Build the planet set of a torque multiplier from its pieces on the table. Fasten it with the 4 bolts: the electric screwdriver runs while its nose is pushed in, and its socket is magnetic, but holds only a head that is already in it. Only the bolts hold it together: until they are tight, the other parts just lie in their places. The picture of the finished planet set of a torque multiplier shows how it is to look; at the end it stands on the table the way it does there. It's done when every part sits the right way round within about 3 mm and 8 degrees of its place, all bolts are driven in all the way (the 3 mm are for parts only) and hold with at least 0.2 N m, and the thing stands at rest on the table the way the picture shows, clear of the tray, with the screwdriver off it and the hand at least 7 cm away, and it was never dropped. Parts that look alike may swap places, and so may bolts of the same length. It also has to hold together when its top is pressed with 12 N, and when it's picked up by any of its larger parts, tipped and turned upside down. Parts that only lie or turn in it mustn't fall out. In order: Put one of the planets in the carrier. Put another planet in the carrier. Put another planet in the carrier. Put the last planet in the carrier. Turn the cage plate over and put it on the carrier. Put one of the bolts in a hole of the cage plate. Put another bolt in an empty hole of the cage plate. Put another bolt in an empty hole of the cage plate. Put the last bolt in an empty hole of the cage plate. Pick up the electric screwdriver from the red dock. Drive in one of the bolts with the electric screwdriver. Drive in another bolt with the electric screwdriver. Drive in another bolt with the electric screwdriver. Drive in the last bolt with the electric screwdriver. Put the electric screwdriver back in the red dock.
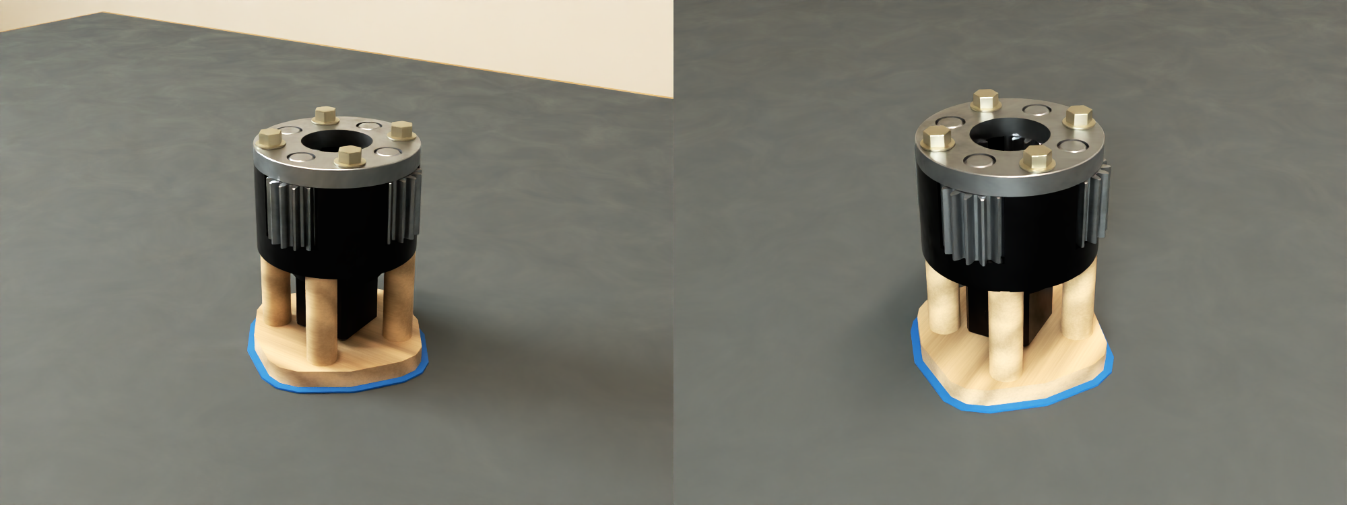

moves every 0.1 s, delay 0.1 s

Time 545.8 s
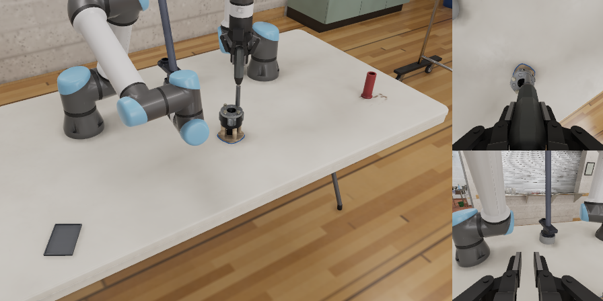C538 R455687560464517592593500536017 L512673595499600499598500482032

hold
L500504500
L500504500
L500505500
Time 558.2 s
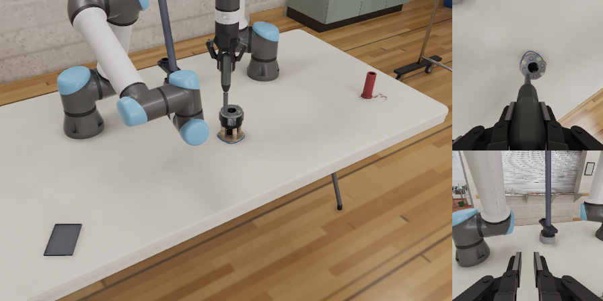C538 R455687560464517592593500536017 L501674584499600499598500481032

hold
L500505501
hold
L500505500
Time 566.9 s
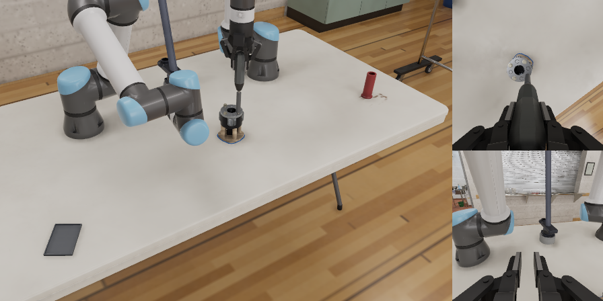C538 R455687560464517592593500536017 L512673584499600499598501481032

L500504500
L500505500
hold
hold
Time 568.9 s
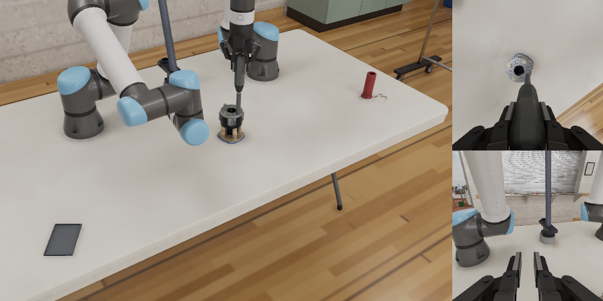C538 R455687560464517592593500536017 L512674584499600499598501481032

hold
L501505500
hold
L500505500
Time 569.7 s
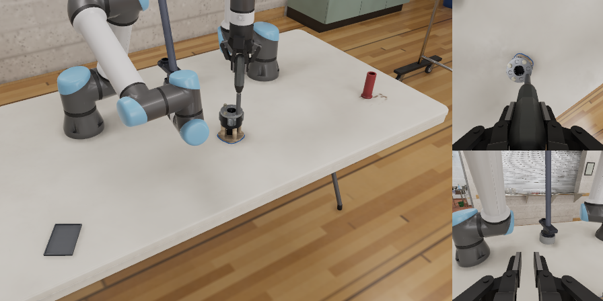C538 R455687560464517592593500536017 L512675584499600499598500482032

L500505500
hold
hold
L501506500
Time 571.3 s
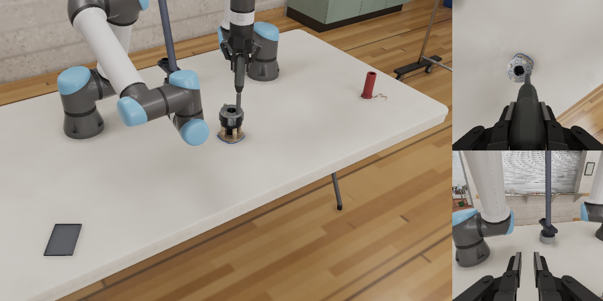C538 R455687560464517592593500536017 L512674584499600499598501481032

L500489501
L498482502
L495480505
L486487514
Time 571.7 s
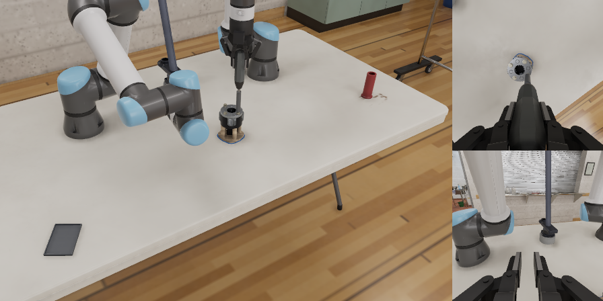C538 R455687560464517592593500536017 L511669585499600499598500481032

L479494522
L478498522
L481500519
L488504512
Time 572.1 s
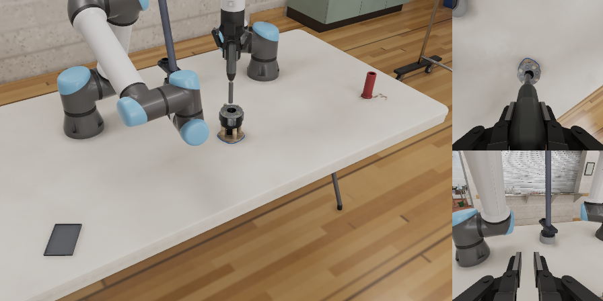C538 R455687560464517592593500536017 L503667593500600499598500481032

L495505505
L499503501
hold
hold
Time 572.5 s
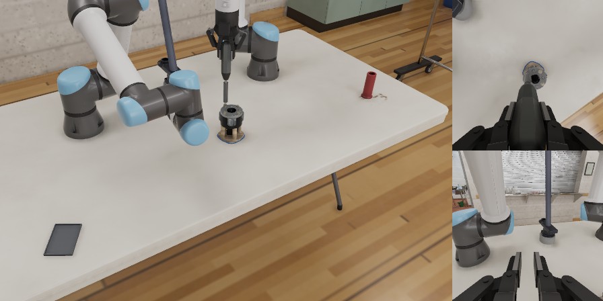C538 R455687560464517592593500536017 L501669595499600499598500481032

hold
L500499500
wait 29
L500502500
L500503500
L500503500
L500502500
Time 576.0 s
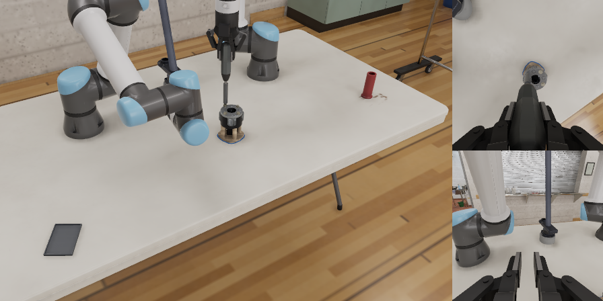C538 R455687560464517592593500536017 L501670595499600499598500481032

L500503500
L500503500
L500503500
L500503500
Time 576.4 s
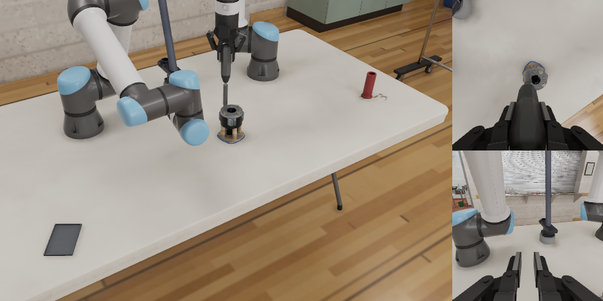C538 R455687560464517592593500536017 L501671595499600499598501481032

L500502500
L500502500
L500503500
L500504500
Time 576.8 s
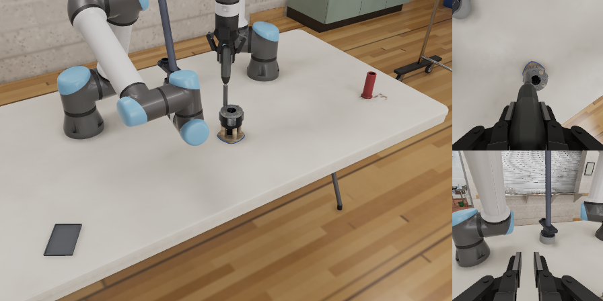C538 R455687560464517592593500536017 L501672595499600499598501481032

L500504500
L500504500
L500504500
L500505500
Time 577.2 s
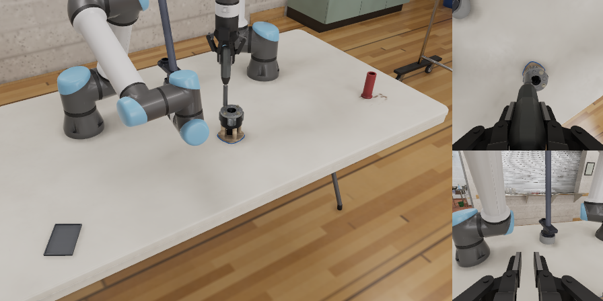C538 R455687560464517592593500536017 L501673595499600499598501481032

hold
hold
L500505500
hold
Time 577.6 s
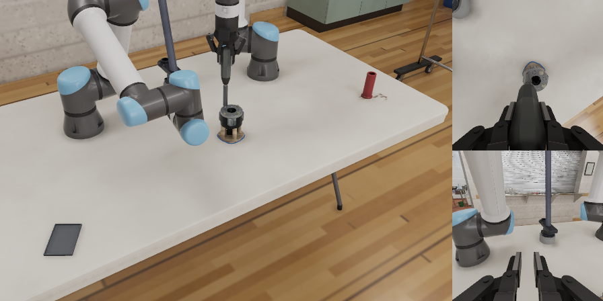C538 R455687560464517592593500536017 L501673595499600499598501481032

hold
hold
L500505500
hold
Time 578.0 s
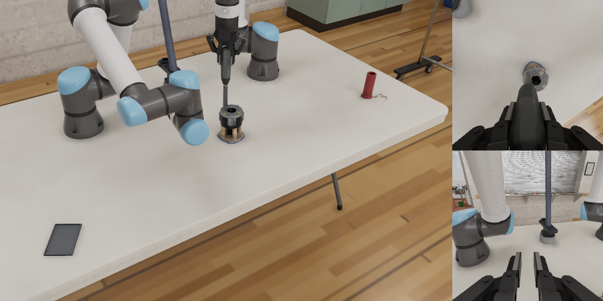C538 R455687560464517592593500536017 L500673595499600499598501481032

L500505500
hold
L501505500
hold
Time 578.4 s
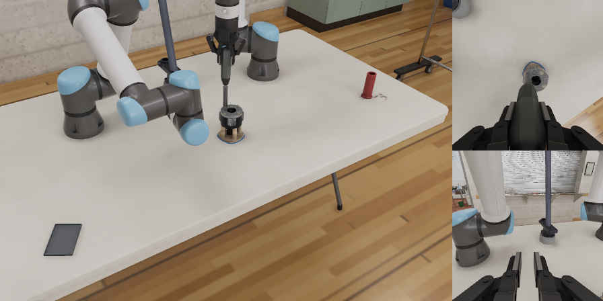C538 R455687560464517592593500536017 L500674595499600499598501481032

L500505500
hold
L500505501
hold
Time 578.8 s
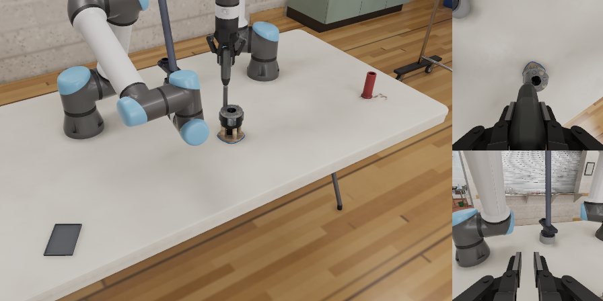C538 R455687560464517592593500536017 L501674595499600499598501481032

L500505500
L500505500
L500506500
hold
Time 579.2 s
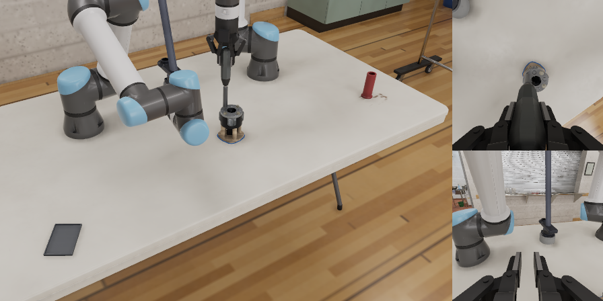C538 R455687560464517592593500536017 L500674595499600499598501481032

hold
hold
hold
hold
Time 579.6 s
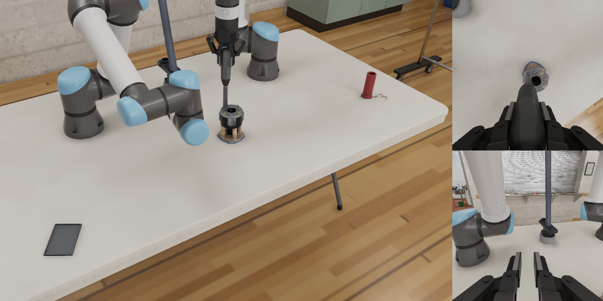C538 R455687560464517592593500536017 L500674595499600499598501481032

hold
L500505500
hold
L501506500
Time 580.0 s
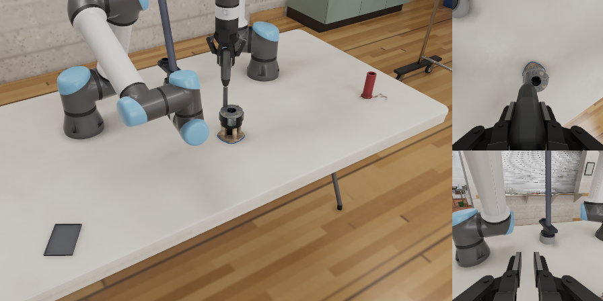C538 R455687560464517592593500536017 L500675595499600499598501482032

hold
hold
hold
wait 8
L500505501
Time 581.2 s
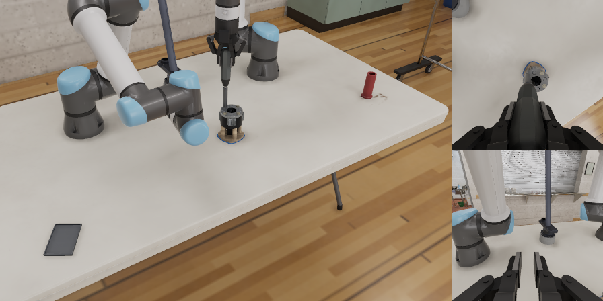C538 R455687560464517592593500536017 L501675595499600499598501481032

L501501501
L501496501
L501491500
L502485501
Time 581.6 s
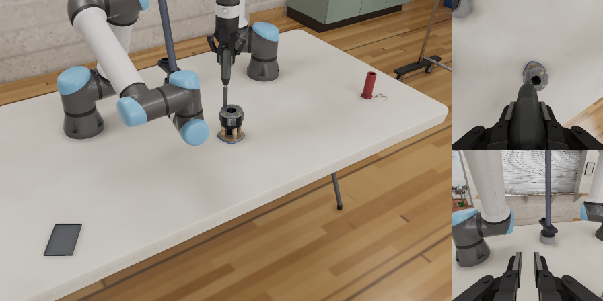C538 R455687560464517592593500536017 L501673595499600499598501481032

L507478504
L516479507
L530488512
L542496517500499500500
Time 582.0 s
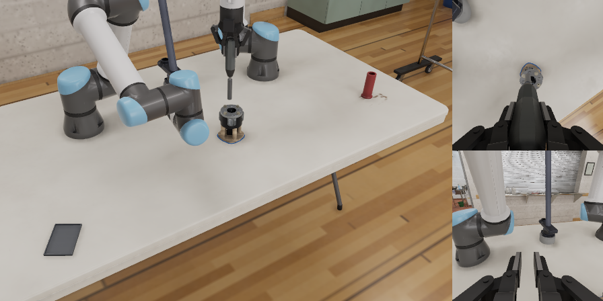C538 R455687560464517592593500536017 L506666597499600499598501481032

L548499520
L550500521
L550500522
L549499522501499499500
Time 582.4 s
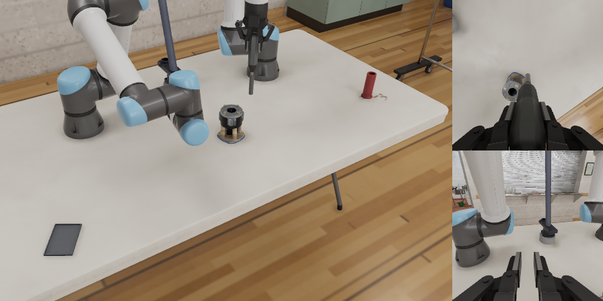C538 R455687560464517592593500536017 L529666608499600498598501482032

L548499522
L549500522
L549500522
L549500522
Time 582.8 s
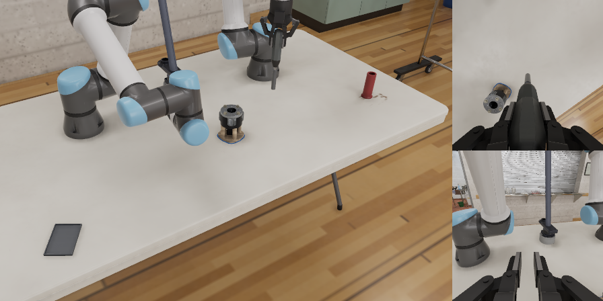C538 R455687560464517592593500536017 L551666618499600499598501482032

L549500521500499499500
L550500521
L551500522
L551500522
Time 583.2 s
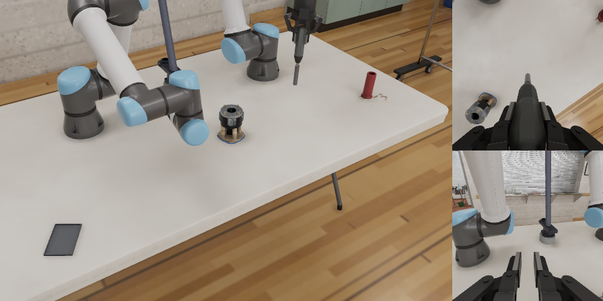C538 R455687560464517592593500536017 L572667628499600498599500483032

L551500522501499499500
L551500522
L551500522
L550500521
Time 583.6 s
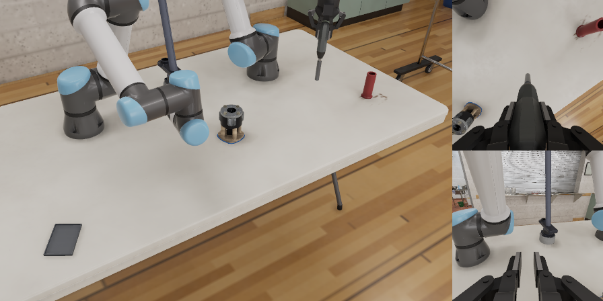C538 R455687560464517592593500536017 L594667639500600498599500484032

L551500522
L551500522501499499500
L551500522
L551500522
